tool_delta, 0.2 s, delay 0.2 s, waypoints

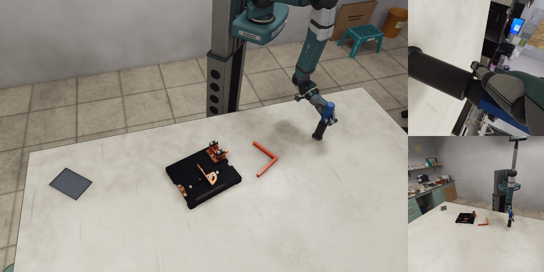R 515 930 839, -16 44 -88, 98 0 -18, 0, tips 64 96 79, 22 62 96, 5 53 88. Base. Camera 1047, 0 76 65, 100 0 0

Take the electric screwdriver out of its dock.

R500502500500500499500t500499501i500494494m500497494 B500500500
